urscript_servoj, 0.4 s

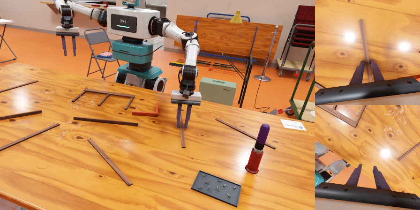R joints 121 59 -114 122 -75 85 19, 375 -250 178, 0 0 -100, 64 -76 0, 44. L joints 83 59 -102 40 -77 75 8, 492 614 19, 0 -1 -100, 47 -88 1, 27. Torso joints 314. Base. Camera 1370 943 570, -79 -42 -44, -50 86 7
servoj([2.1041, 1.0285, -1.9866, 2.1299, -1.3161, 1.4766, 0.3313]) # right
rq_move(168) # right
servoj([1.4405, 1.0257, -1.7867, 0.6906, -1.3511, 1.3169, 0.1323]) # left
rq_move(201) # left
set_torso([0.314])
set_base([0.000, 0.000, 0.0000])

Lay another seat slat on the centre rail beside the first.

servoj([2.1029, 1.0261, -1.9866, 2.1279, -1.3154, 1.4763, 0.3315]) # right
servoj([1.4145, 1.0146, -1.7821, 0.6711, -1.3434, 1.2922, 0.1223]) # left
rq_move(195) # left
set_base([0.000, 0.000, 0.0002])
